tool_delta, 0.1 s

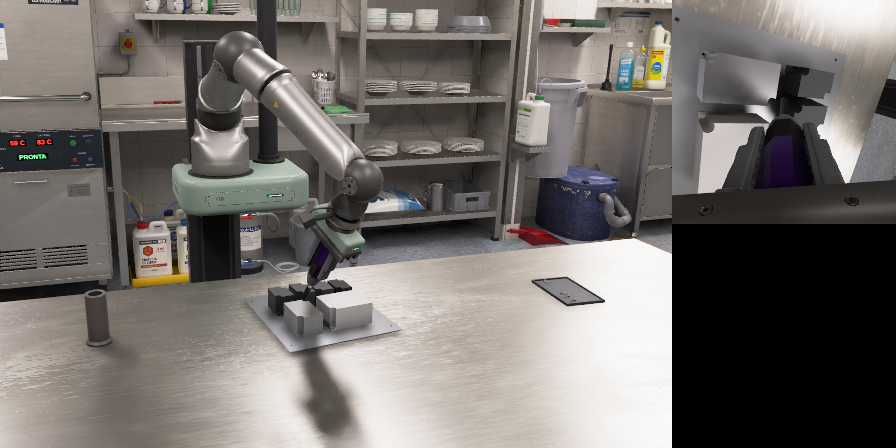R -28 469 1267, -35 86 36, -59 -50 63, 31. Base. Camera 595, 0 29 96, 100 -2 0

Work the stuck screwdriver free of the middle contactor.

R497497503499501500470 B500500500
